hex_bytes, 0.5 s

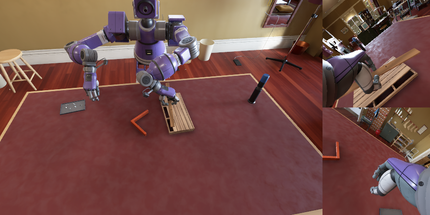R -358 648 689, 0 100 0, 1 0 -100, 27, tips 15 26 125, 24 68 126, 7 68 126, -10 40 66. L 60 667 644, 17 99 0, -99 17 -3, 7, tips 17 -32 106, 18 -63 107, 6 -45 63, -10 -43 56. Base. Camera 789, 1 73 68, 100 -2 0

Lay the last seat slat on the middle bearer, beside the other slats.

800800800800800800B9E800800800800800800800800800800800800800800800800800800FFF80F8007FD8008008008008008008008008007CF483943
